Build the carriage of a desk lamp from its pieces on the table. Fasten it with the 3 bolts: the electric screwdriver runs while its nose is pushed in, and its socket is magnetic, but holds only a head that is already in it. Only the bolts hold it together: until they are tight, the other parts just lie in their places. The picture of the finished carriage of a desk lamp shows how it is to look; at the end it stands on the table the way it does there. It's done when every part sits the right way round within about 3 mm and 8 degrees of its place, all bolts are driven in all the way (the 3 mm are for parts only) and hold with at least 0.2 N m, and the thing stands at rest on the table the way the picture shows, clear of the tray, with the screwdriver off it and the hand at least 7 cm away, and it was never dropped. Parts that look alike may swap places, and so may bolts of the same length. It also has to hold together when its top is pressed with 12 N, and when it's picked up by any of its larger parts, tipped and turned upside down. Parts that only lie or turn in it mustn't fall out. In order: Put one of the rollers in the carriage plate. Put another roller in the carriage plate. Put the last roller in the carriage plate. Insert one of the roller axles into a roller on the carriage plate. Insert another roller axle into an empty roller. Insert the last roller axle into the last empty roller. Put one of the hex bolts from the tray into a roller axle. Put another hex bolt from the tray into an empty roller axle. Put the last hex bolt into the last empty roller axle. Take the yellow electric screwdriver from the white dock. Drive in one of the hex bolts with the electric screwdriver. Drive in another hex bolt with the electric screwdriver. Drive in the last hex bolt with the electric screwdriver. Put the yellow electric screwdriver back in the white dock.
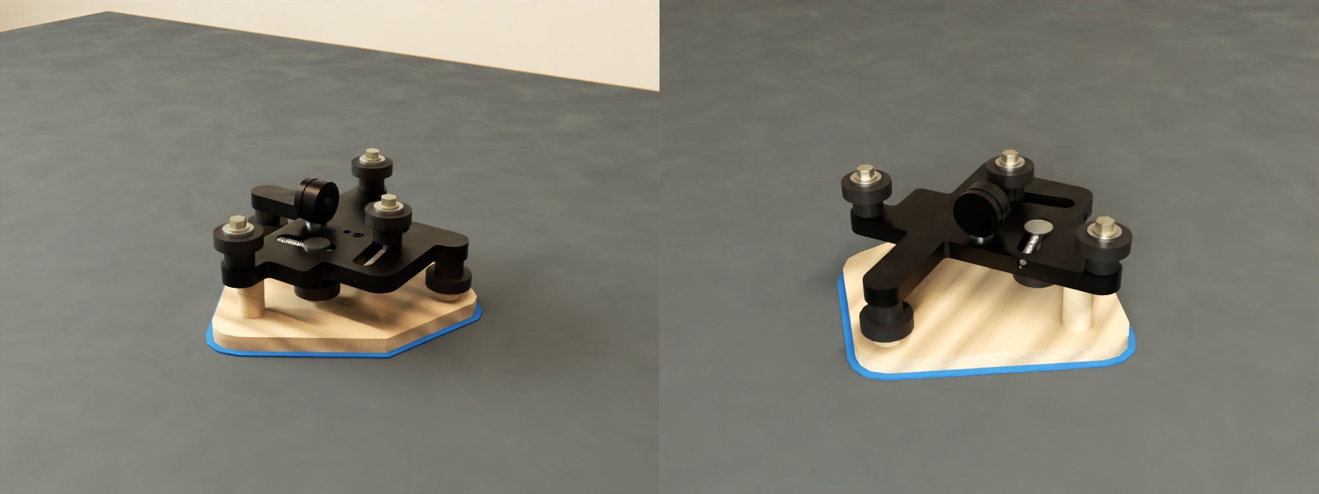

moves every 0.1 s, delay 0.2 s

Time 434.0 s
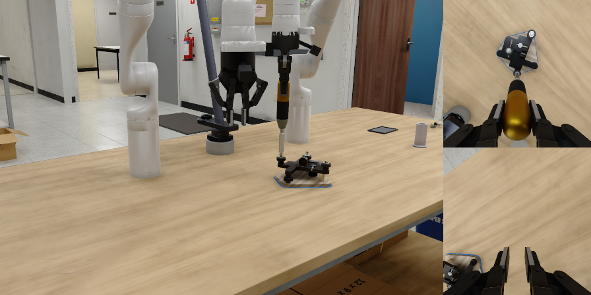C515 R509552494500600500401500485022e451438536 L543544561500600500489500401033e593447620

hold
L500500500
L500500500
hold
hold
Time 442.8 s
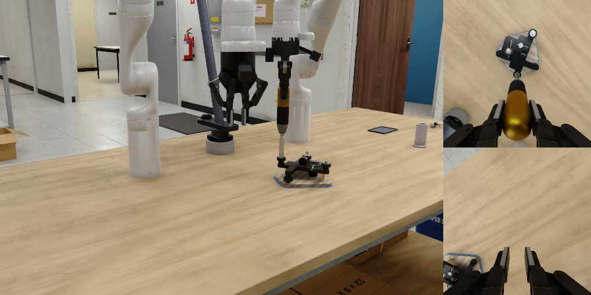C515 R509552494500600500401500485022e451438536 L543548561500600500489500401033e593448619

hold
hold
hold
hold
hold
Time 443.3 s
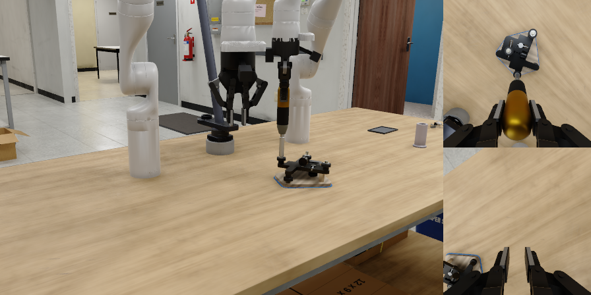C515 R509552494500600500401500485022e451438536 L543548561500600500489500401033e593448618

hold
hold
hold
hold
hold
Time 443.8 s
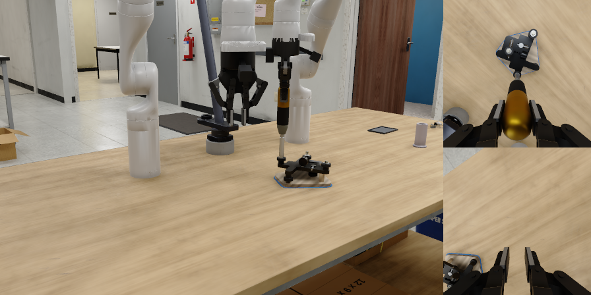C515 R509552494500600500401500485022e451438536 L543548561500600500489500401033e593448618

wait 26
L500500500
L500491500
L503484501
L509479502
L521482504
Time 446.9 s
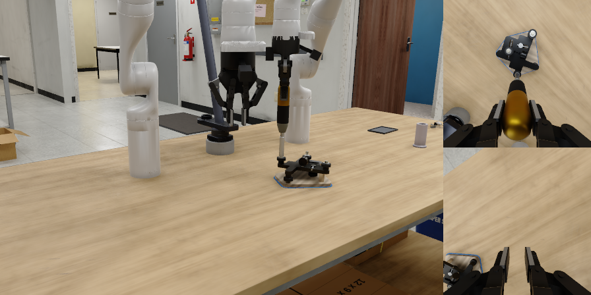C515 R509552494500600500401500485022e451438536 L543547561500600500489500401033e593448619

L535489506
L538495508
L530500507
L520504505
L512505502
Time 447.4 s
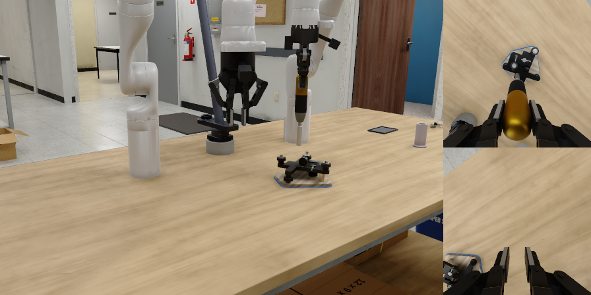C515 R509552494500600500401500485022e451438536 L558540564499600499489499401033e599444629

L506506502
L503506501
L501503500
hold
hold
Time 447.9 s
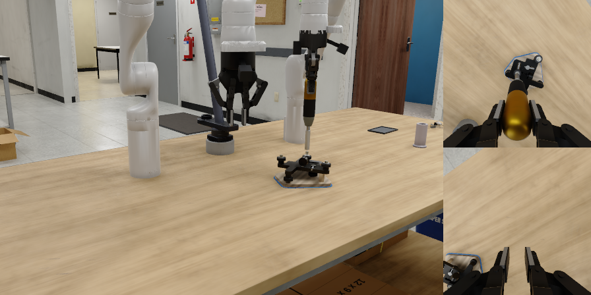C515 R509552494500600500401500485022e451438536 L563544565500600500489500401033e602444631

hold
hold
L500499500
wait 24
L500500500
L500501500
L500501500
L500501500
L500501500
L501501500
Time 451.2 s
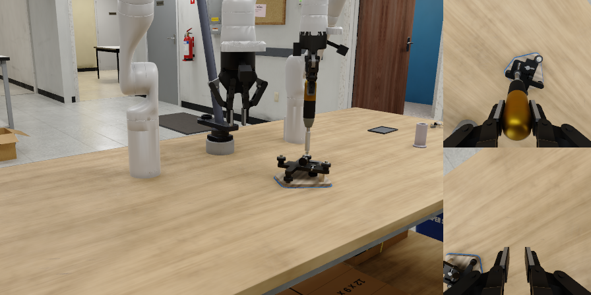C515 R509552494500600500401500485022e451438536 L563544565500600500489500401033e602444631

hold
hold
hold
hold
hold
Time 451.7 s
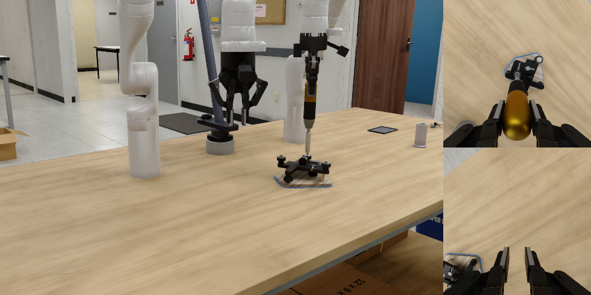C515 R509552494500600500401500485022e451438536 L563545565500600500489500401033e602445631

hold
hold
hold
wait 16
L499499500
hold
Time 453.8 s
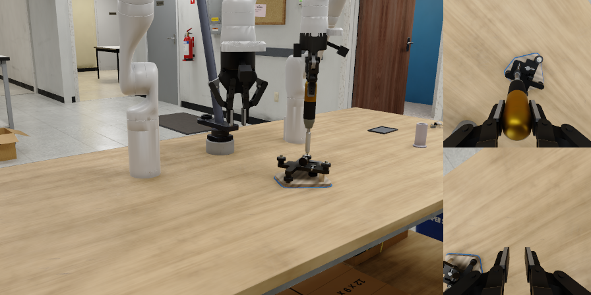C515 R509552494500600500401500485022e451438536 L563545565500600500489500401033e602445631

L499501499
L500503500
L500504500
L500503500
L500503500e498499500
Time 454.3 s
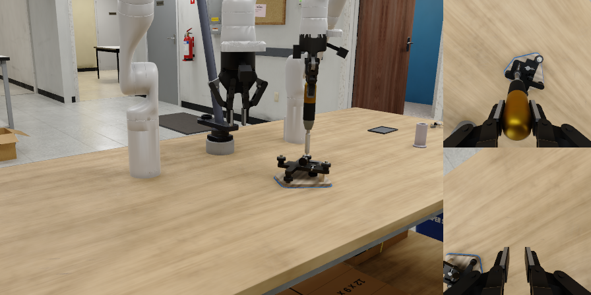C515 R509552494500600500401500485022e451438536 L562546565500600500489499401033e602445630

hold
L500500500
L500499500
hold
hold
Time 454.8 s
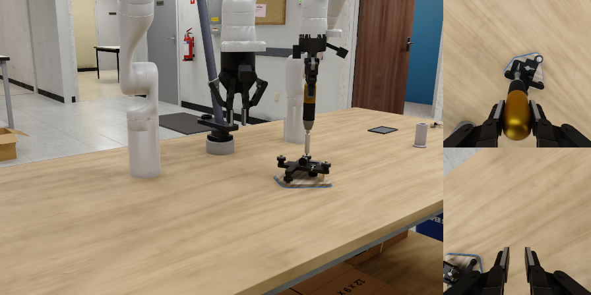C515 R509552494500600500401500485022e451438536 L562546565500600500489500401033e601445630

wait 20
L500501500
L501503500
L501505500
L501507500
hold
L500505500
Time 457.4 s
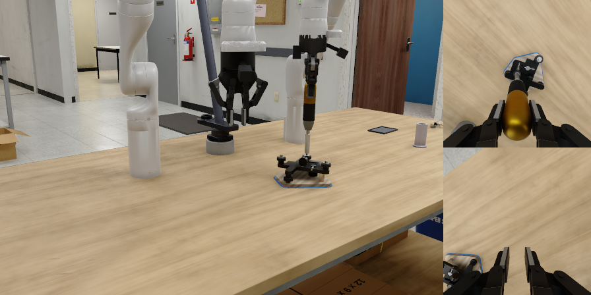C515 R509552494500600500401500485022e451438536 L562546565500600500489500401033e601445630

hold
hold
hold
hold
L501505500
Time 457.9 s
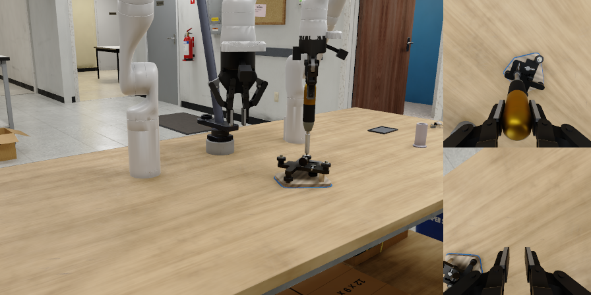C515 R509552494500600500401500485022e451438536 L562547565500600500489500401033e601445629

hold
L500505500
hold
L500505501
hold
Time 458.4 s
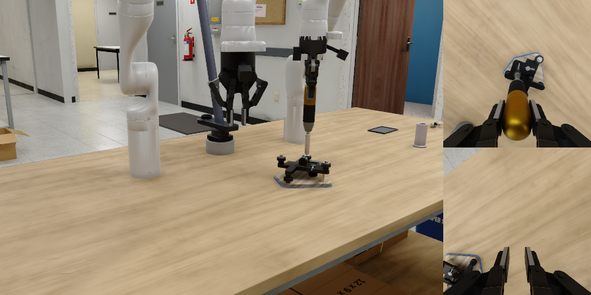C515 R509552494500600500401500485022e451438536 L562547565500600500489500401033e602445629

hold
hold
L500505500
hold
L500505501
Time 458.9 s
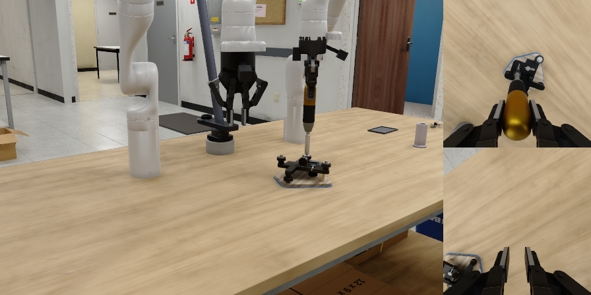C515 R509552494500600500401500485022e451438536 L562548565500600500489500401033e601445629

hold
hold
hold
L501505500
hold
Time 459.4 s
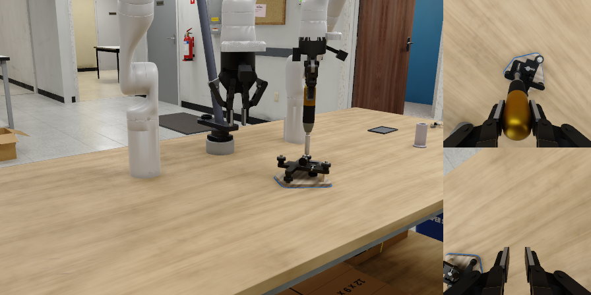C515 R509552494500600500401500485022e451438536 L562548565500600500489500401033e601445629

hold
hold
hold
L500504501
L500505501
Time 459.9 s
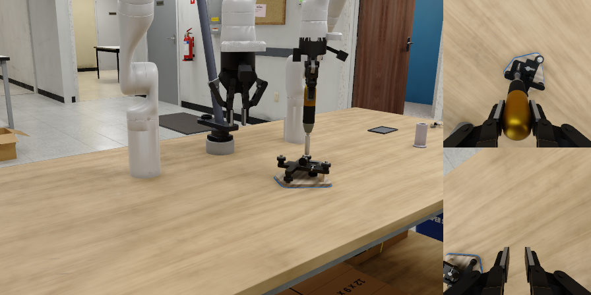C515 R509552494500600500401500485022e451438536 L562548565500600500489500401033e602445629

hold
hold
hold
hold
hold
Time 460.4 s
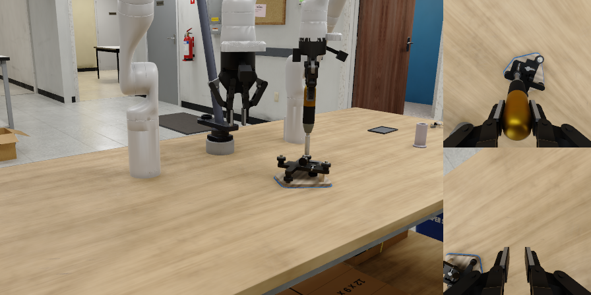C515 R509552494500600500401500485022e451438536 L562548565500600500489500401033e602445629

hold
hold
hold
hold
hold
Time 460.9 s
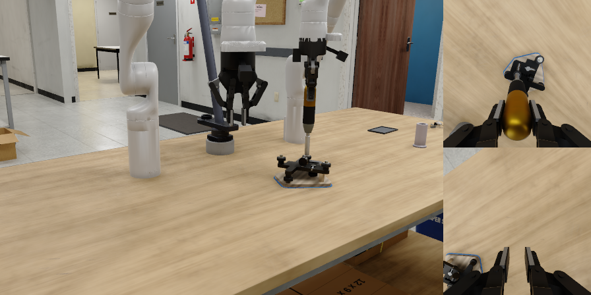C515 R509552494500600500401500485022e451438536 L562548565500600500490500401033e602445629

hold
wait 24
L500499500
L500491500
L504485502
L510481505
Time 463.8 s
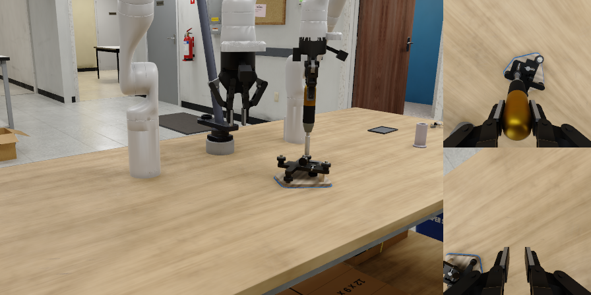C515 R509552494500600500401500485022e451438536 L562547565500600500489500401033e602445629

L521484510
L533489517
L542492522
L546494523
L547496524e502492535
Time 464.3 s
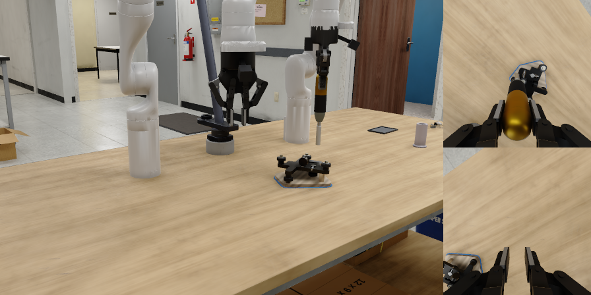C515 R509552494500600500401500485022e451438536 L573541570500600499489499401033e603442639

L548497525
L548498526
L548497526
L548497527
L548497529
